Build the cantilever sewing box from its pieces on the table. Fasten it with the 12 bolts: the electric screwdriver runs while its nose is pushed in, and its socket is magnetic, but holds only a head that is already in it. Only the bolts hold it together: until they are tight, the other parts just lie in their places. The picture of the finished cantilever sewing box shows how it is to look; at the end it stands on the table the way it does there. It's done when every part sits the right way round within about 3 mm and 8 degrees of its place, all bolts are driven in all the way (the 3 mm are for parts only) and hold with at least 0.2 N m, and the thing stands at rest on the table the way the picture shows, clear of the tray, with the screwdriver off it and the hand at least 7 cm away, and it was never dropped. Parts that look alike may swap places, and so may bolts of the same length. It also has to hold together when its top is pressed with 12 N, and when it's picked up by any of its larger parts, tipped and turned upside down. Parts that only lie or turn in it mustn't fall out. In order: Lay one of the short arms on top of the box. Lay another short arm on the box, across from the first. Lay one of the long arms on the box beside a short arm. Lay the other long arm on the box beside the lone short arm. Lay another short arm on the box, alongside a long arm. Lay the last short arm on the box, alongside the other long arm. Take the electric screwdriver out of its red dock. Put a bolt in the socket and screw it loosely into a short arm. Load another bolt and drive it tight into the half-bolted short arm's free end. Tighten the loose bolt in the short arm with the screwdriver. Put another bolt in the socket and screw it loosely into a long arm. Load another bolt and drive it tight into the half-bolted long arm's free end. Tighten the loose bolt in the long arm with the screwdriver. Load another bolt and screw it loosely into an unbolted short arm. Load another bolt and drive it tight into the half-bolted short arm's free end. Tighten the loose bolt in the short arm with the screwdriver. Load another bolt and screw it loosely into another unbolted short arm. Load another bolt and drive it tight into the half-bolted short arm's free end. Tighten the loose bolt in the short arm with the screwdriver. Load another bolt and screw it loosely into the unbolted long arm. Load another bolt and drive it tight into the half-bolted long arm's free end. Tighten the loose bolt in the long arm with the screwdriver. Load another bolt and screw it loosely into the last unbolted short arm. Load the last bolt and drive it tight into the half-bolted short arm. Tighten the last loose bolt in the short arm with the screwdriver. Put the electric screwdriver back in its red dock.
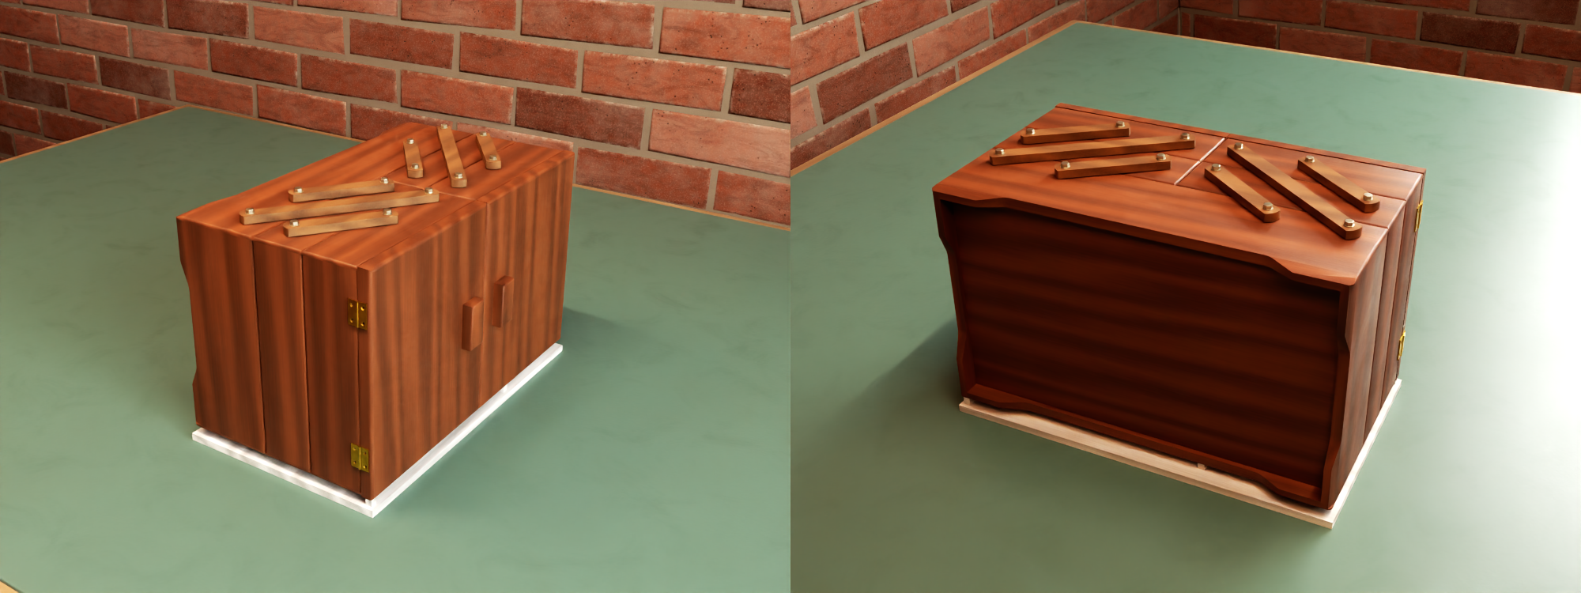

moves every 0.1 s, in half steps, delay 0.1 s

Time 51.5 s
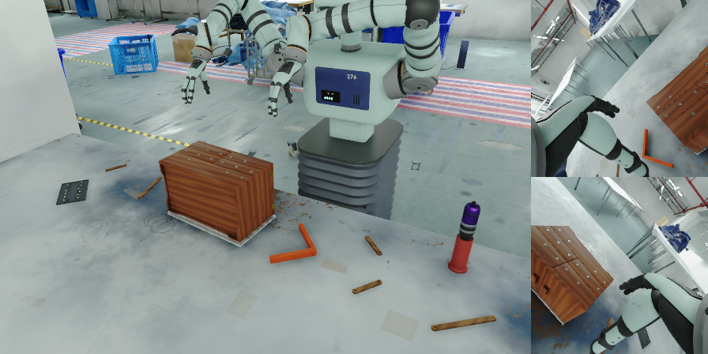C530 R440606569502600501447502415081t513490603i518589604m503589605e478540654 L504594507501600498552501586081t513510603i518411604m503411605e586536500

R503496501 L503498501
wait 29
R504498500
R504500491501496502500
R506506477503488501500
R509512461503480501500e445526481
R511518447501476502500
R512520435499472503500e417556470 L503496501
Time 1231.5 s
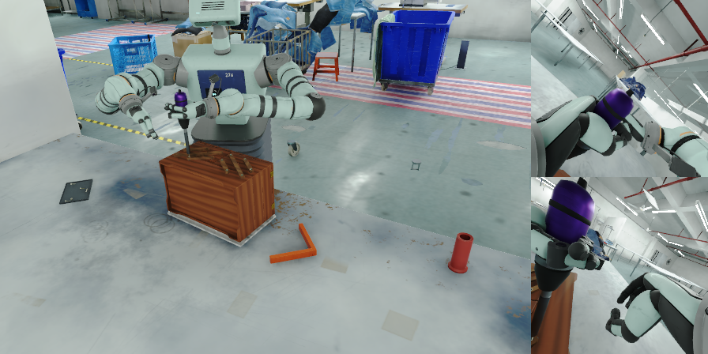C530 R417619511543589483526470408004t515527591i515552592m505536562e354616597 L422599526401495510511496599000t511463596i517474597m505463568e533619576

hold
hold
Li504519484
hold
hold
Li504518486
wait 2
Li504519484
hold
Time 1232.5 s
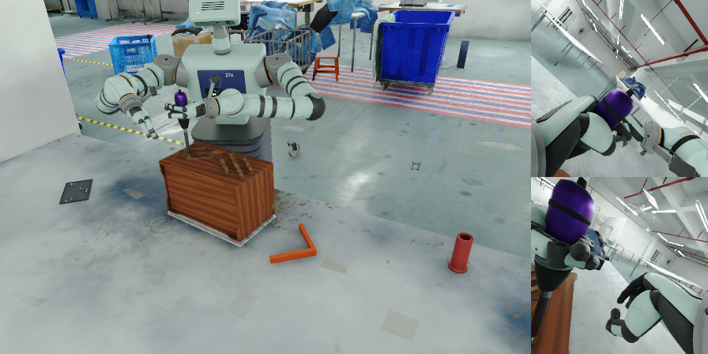C530 R417619511543589483526470408004t515527591i515552592m505536562e354616597 L422599526401495510511497599000t511463596i517474597m505463568e533619576

hold
hold
Li504517486
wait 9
Li503516487
hold
hold
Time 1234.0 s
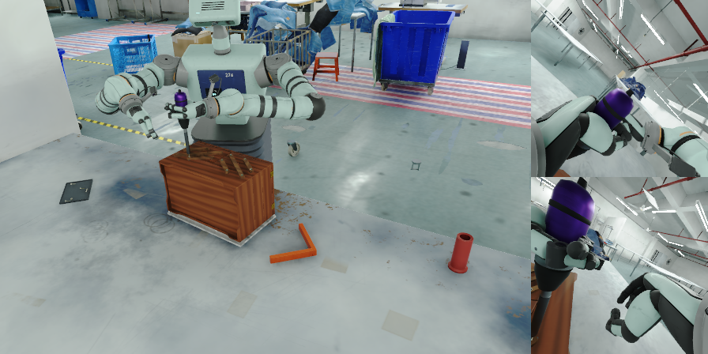C530 R417619511543589483526470408004t515527591i515552592m505536562e354616597 L422599526401495510511497599000t511463596i517474597m505463568e533619576

hold
L500498504i503517487
hold
Li504517486
Li504519484
hold
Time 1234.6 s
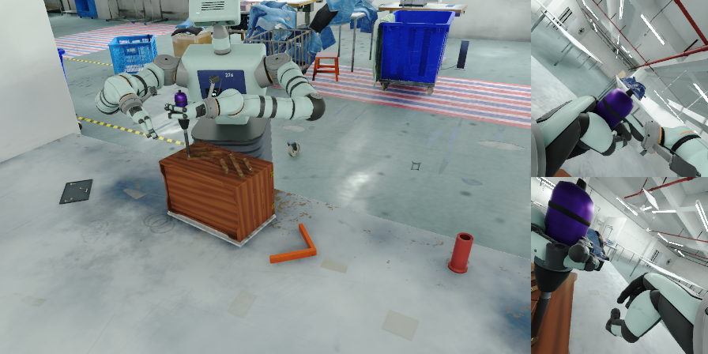C530 R417619511543589483526470408004t515527591i515552592m505536562e354616597 L422599526401495510511497599000t511463596i517474597m505463568e533620576

Li504517486
hold
hold
hold
hold
hold
hold
hold
Li503516487
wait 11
L500498504
hold
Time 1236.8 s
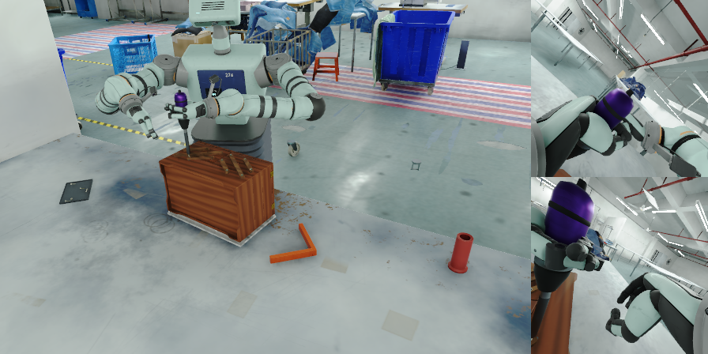C530 R417619511543589483526470408004t515527591i515552592m505536562e354616597 L422600526401495510511497599000t511463596i517474597m505463568e533620576

hold
hold
hold
hold
hold
hold
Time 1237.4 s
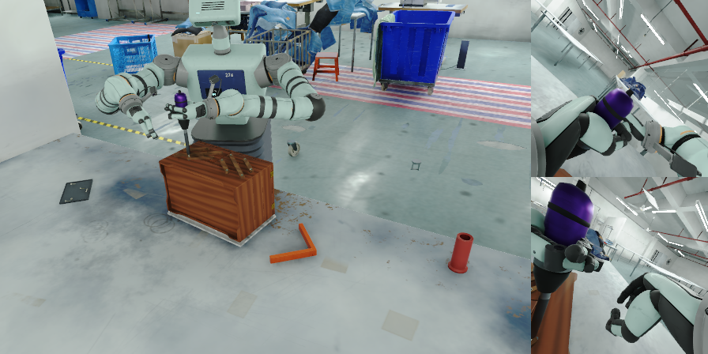C530 R417619511543589483526470408004t515527591i515552592m505536562e354616597 L422600526401495510511497599000t511463596i517474597m505463568e533620576

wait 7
Lt514484493
hold
Li503516488
hold
hold
Lt514485494i504518485
hold
hold
Li503517486
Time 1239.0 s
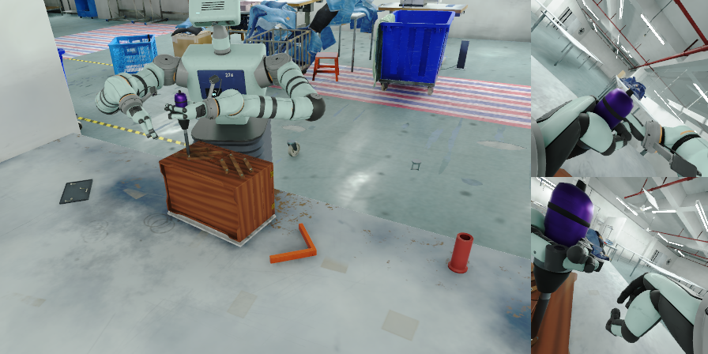C530 R417619511543589483526470408004t515527591i515552592m505536562e354616597 L422600526401495510511497599000t511463596i517474597m505463568e533620576

L500496502i503517487
L500498500
L500498498i504517486
L498498498i504519485
L498498500
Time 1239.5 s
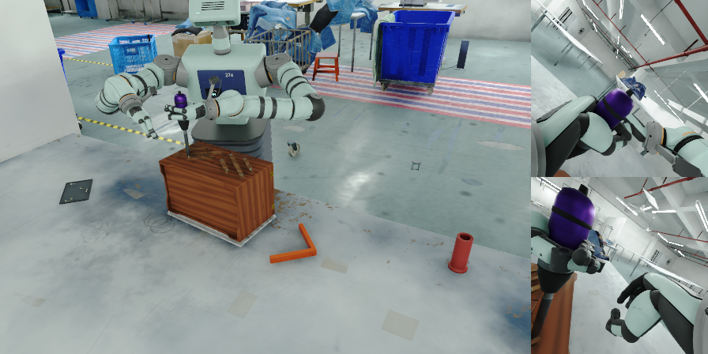C530 R417619511543589483526470408004t515527591i515552592m505536562e354616597 L422600525401495510511497599000t511463596i517473598m505463568e533620575

L500500502
L500502502
L500502504
L502502502
L506502498
